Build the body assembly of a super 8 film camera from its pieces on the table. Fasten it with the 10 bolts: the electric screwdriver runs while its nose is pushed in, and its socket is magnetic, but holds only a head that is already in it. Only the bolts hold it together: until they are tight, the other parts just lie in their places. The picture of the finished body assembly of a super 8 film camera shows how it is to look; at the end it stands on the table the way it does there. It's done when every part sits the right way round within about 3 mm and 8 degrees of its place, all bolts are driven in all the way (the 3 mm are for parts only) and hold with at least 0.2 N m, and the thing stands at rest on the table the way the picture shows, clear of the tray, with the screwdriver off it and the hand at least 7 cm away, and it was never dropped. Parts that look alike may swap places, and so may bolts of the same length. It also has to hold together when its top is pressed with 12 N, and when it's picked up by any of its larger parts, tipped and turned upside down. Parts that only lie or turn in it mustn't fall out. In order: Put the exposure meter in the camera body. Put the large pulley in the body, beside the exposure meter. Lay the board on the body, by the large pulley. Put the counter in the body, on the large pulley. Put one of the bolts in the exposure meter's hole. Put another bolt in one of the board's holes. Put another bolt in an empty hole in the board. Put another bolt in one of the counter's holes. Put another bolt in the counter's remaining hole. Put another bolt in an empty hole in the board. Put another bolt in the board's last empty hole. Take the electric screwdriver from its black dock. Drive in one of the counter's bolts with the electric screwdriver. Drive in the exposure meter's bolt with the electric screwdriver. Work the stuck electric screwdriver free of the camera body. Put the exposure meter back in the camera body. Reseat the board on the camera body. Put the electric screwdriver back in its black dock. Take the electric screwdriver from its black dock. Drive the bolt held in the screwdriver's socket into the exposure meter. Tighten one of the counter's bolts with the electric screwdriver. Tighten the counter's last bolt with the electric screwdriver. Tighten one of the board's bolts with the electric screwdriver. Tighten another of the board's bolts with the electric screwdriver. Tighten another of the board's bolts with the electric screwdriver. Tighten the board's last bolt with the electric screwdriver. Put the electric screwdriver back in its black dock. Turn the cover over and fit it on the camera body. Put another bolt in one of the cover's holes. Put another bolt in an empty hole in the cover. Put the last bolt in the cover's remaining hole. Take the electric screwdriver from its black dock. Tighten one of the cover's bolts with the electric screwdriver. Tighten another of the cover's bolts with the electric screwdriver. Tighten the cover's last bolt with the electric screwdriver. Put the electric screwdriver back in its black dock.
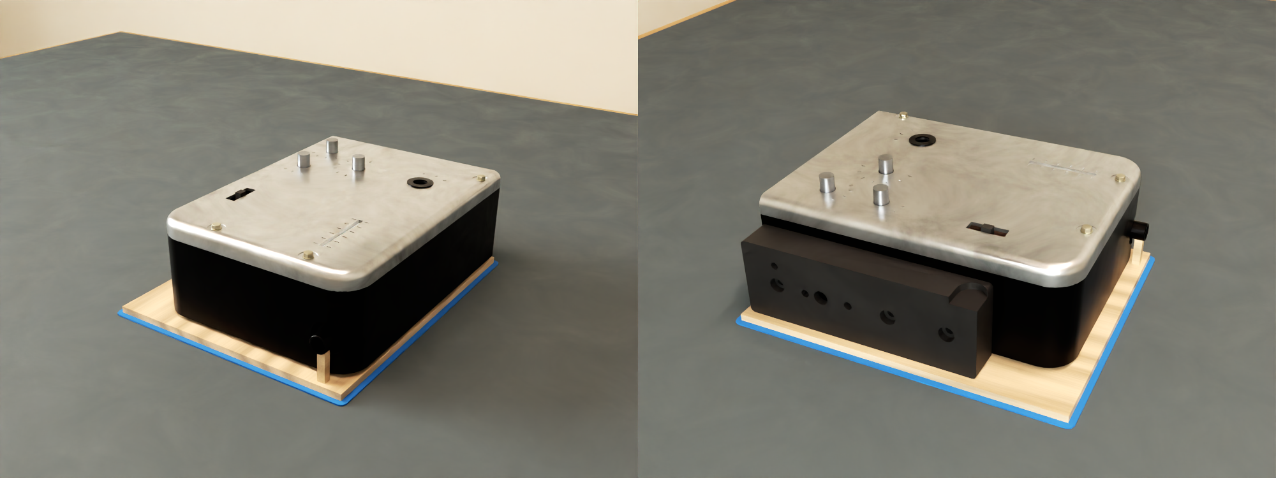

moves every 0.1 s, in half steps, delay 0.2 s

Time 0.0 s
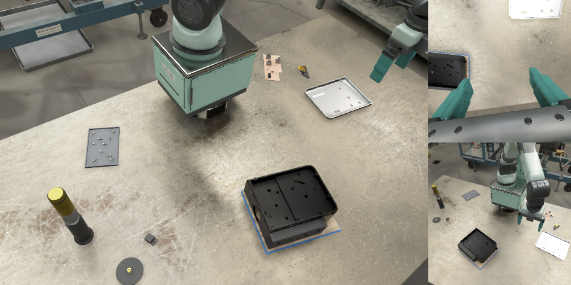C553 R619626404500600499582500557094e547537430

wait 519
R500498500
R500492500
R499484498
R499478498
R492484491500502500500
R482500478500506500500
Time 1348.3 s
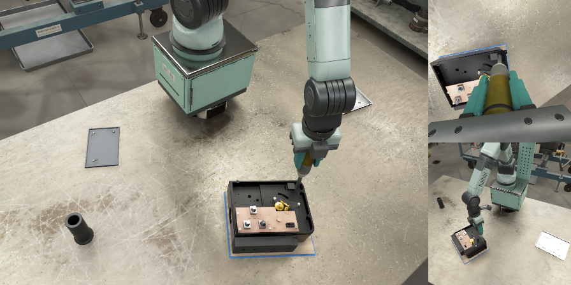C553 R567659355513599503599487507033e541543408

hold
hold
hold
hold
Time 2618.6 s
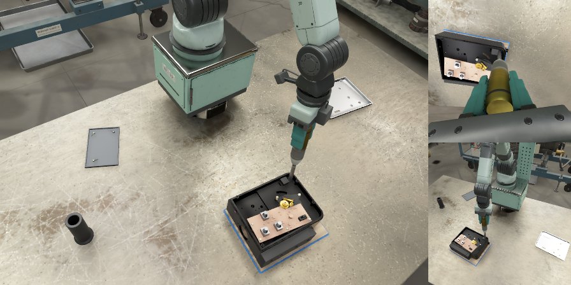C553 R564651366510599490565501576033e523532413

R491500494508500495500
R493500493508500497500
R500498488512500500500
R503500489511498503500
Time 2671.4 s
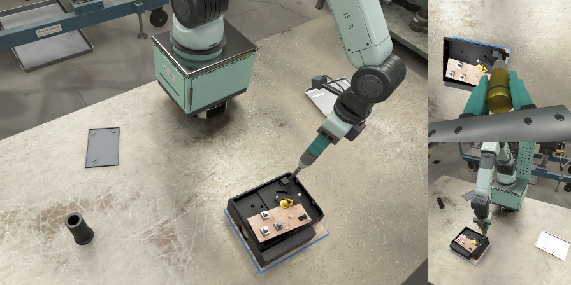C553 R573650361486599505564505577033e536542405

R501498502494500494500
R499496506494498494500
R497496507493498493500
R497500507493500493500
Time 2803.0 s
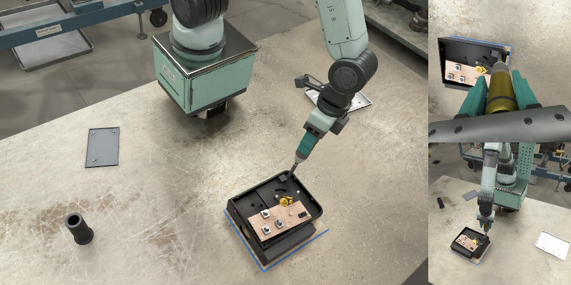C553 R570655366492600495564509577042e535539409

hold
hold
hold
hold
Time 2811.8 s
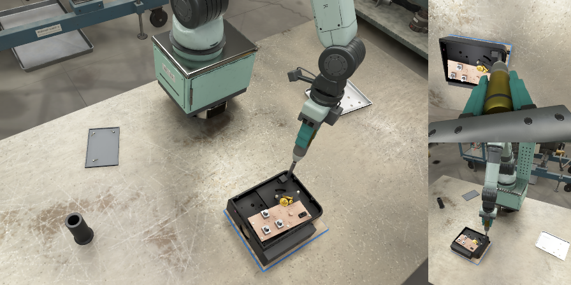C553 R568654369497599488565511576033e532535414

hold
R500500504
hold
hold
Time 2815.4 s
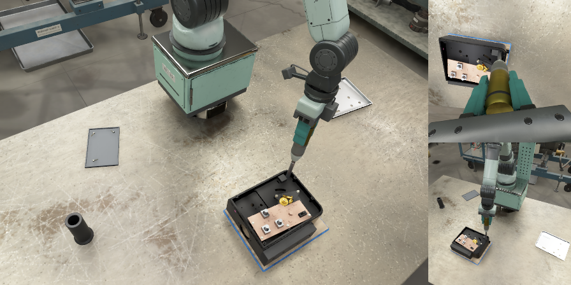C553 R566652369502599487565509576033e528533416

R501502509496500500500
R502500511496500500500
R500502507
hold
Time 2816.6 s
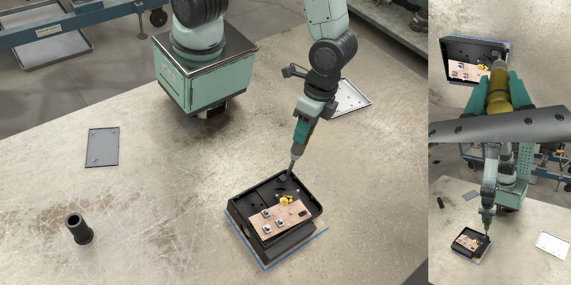C553 R566651369502599488565508576033e527532416

R499500506
R499502506496498498500
hold
R498500501
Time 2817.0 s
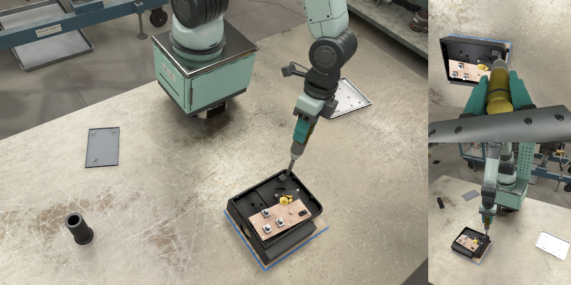C553 R566651370502599487565509576033e527532417

R498498501
hold
hold
R498502501
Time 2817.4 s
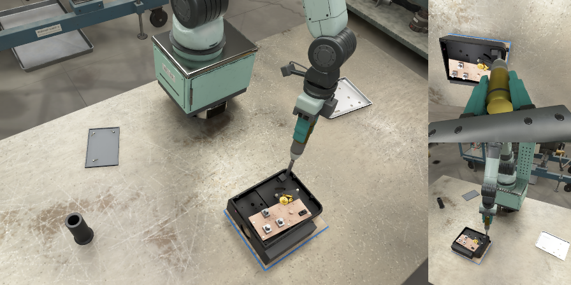C553 R566651370503599487564508576033e527531417

R498500501499500498500
R497500499
hold
hold
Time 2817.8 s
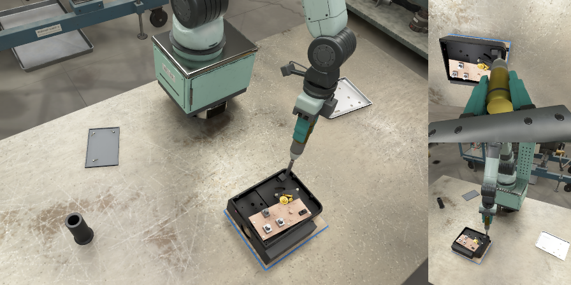C553 R566651370502599486564509576033e527531417

hold
R497504499
R497502499
hold
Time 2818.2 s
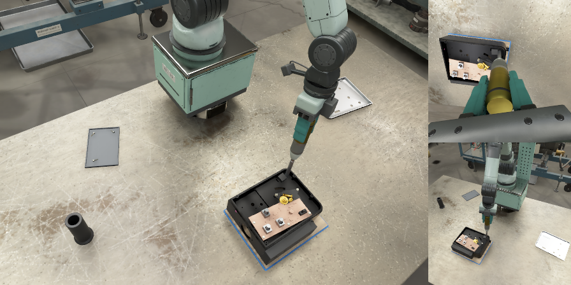C553 R566651370503599486564509576033e527531418

hold
hold
R496502500
hold
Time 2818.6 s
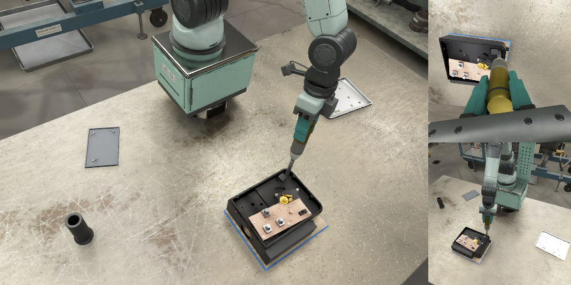C553 R566650370503599487564508576033e527531418

hold
hold
hold
hold
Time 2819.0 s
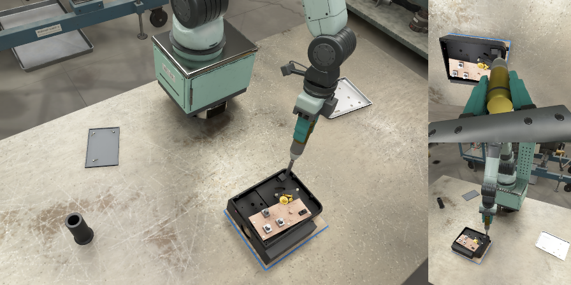C553 R566650370503599486564509576033e527531418

R497502507497500499500
R496502512496500500500
R494502509
R492502505502500499500
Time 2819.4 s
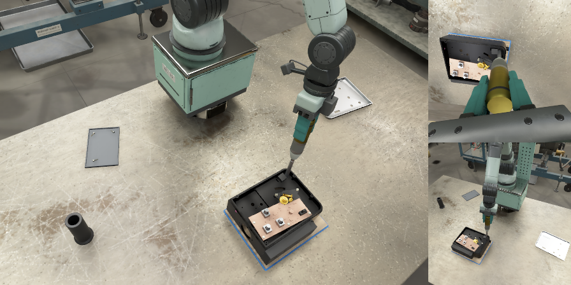C553 R566650371503599484565510576033e527531419

R490502504503500498500
R491502501506500499500
R490502499508500497500
R489502497510500496500
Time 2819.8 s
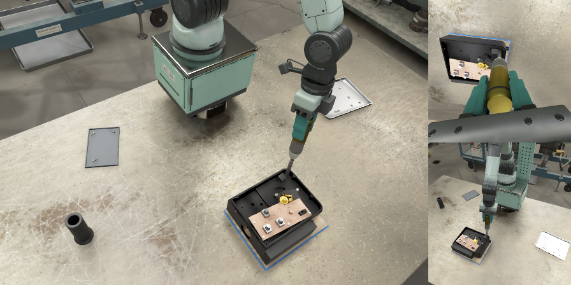C553 R565650371505599485565509576033e526530419

R491502501
hold
R494502509502500499500
R496502512497500499500
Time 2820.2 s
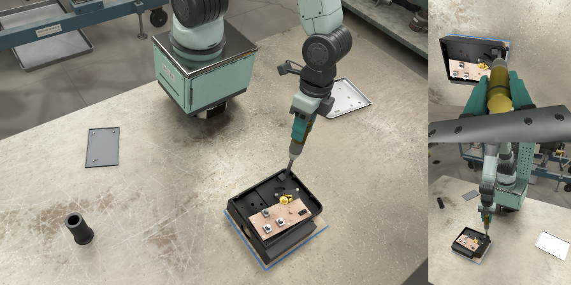C553 R564649370506599487564506576033e524530417

R494504513497500499500
R496502512
R494502509502500499500
R494502506
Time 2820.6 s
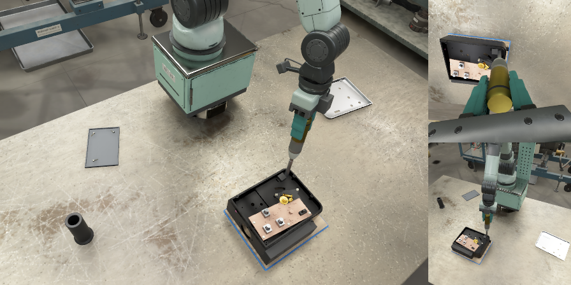C553 R564649372506599484565509576033e525530420

R494502501504500500500
R494500499508500497500
R493500497508500497500
R493500497509500499500
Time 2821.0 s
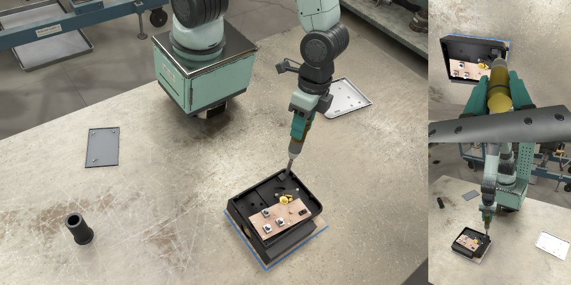C553 R564649371506599486565507576032e524530419

R494500499506500499500
R495502503
R495504508502500499500
R495504510499500498500
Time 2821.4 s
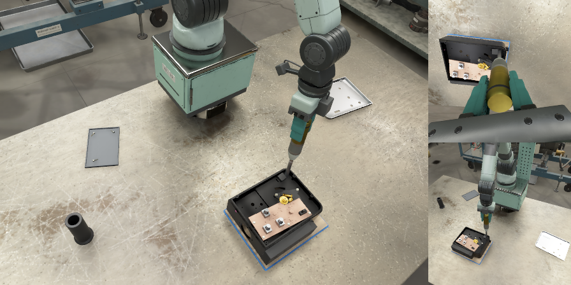C553 R564649370507599488564505576033e523530417

R499500498502500499500
hold
hold
hold
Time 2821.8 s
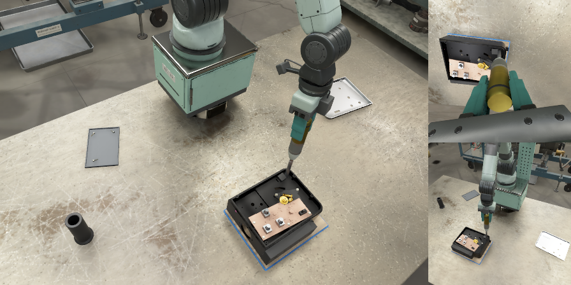C553 R564649370506599488564505576033e523530418

hold
R497500502
R497502499
R496500500
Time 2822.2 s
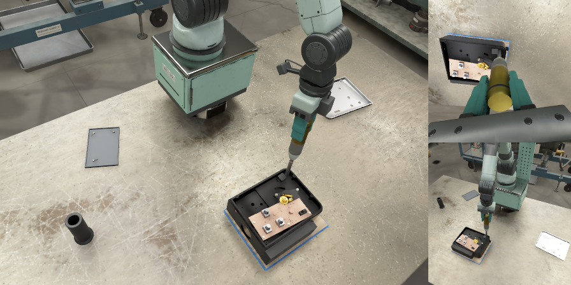C553 R564649370506599488564505576033e523530417

hold
hold
hold
R497502502
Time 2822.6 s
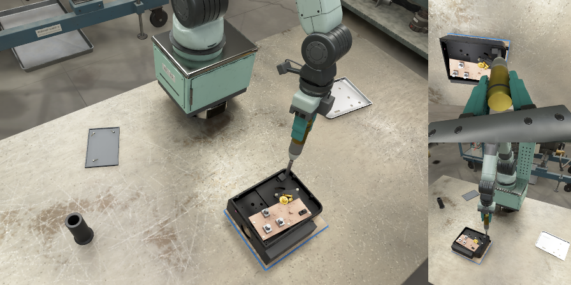C553 R564649370507599488564505576033e523530418

hold
R496502500502500499500
hold
R498502501503500501500
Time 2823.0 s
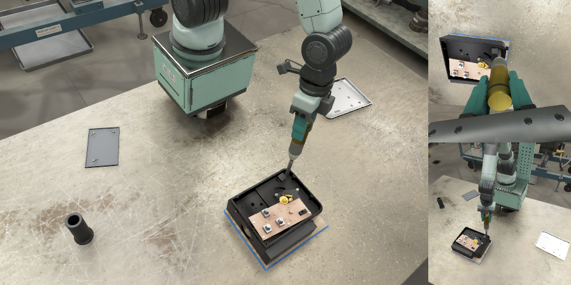C553 R564648370507599488564505576033e523530418

R503500501503500505500
R507500503504500507500
R505500504505502508500
R503500505
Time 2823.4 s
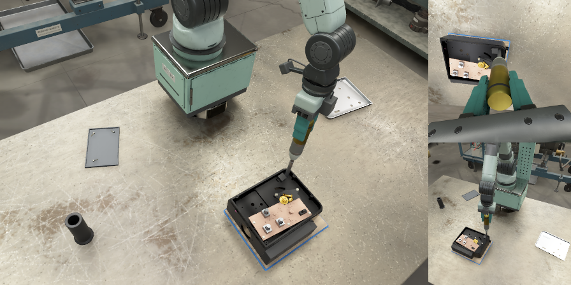C553 R565648370504599488564507576033e524530418

hold
hold
R498502504504500502500
hold
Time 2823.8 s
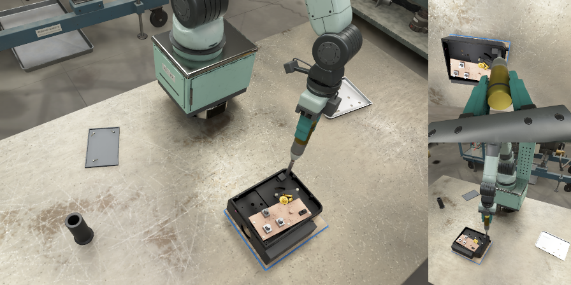C553 R566648370501599488565508576033e526531417

R498502504
hold
hold
R497504502503500501514
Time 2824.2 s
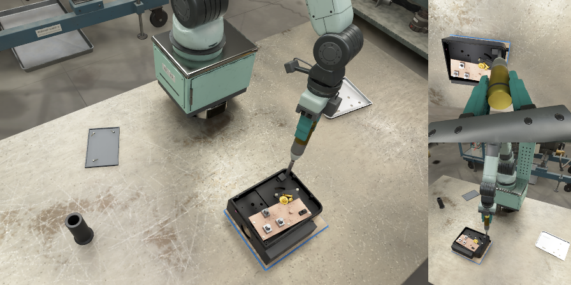C553 R566648370501599489564508576033e526531417

R497504502503500501509
hold
hold
R500502500
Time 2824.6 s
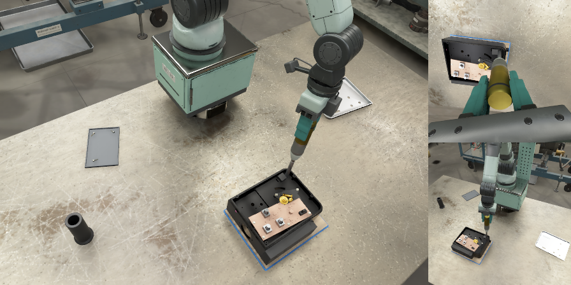C553 R566648370500599490564508576041e526531417

hold
R500500500
hold
hold
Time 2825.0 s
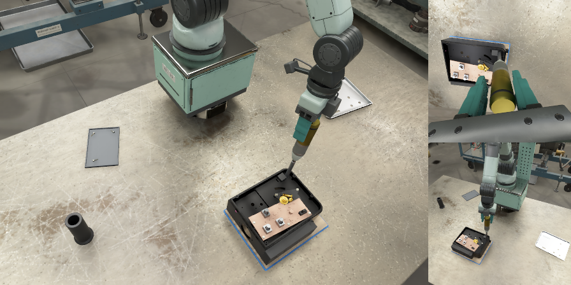C553 R566649370500600490564507576042e526531417

hold
hold
hold
hold
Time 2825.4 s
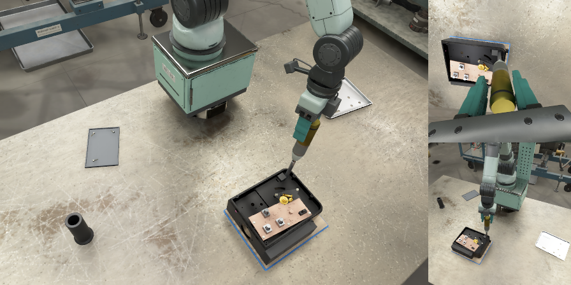C553 R566649370500600490564507576042e526531417

hold
hold
hold
hold
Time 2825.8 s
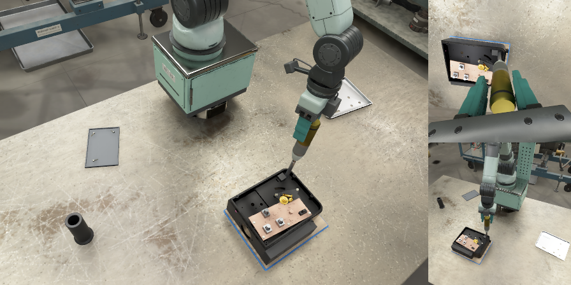C553 R566649370500600490564507576042e526531417

hold
hold
hold
hold
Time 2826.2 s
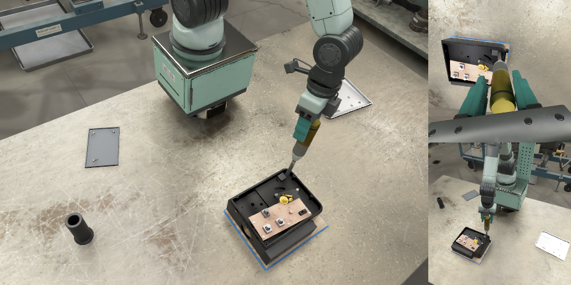C553 R566649370500600490564507576042e526531417

hold
hold
hold
hold
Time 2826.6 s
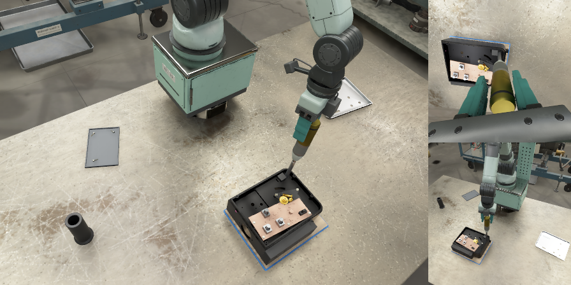C553 R566649370500600490564507576042e526531417

hold
hold
hold
hold
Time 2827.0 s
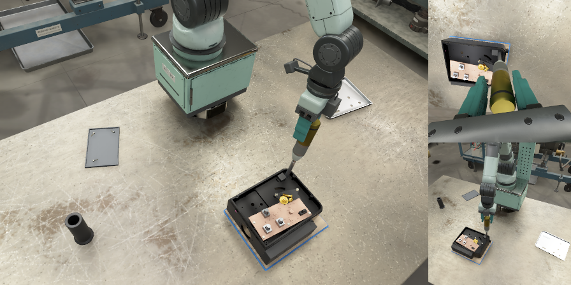C553 R566649370500600490564507576042e526531417

hold
hold
hold
hold
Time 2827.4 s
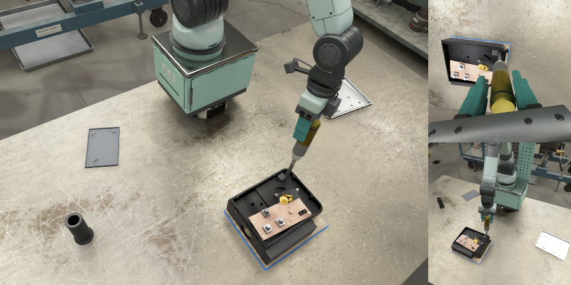C553 R566649370500600490564507576042e526531417

hold
hold
hold
hold
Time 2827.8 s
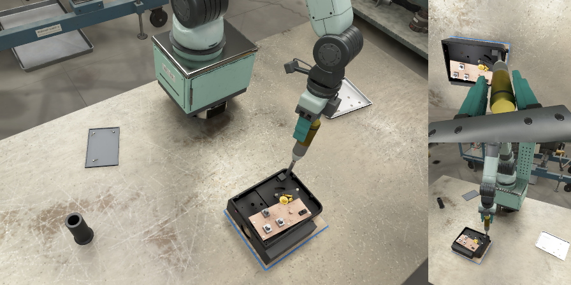C553 R566649370500600490564507576042e526531417

hold
hold
hold
hold
